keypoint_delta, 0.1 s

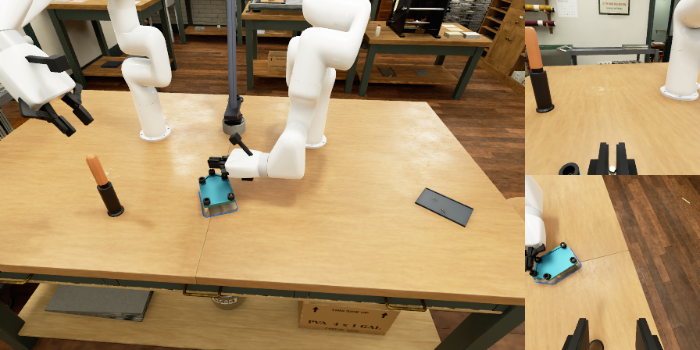R -398 306 544, 54 82 -18, -33 0 -95, 40. L -144 571 741, -96 13 23, 24 0 97, 6. Camera 1427, 0 64 77, 100 -1 0

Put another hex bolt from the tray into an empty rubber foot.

L499503500500500494502500506
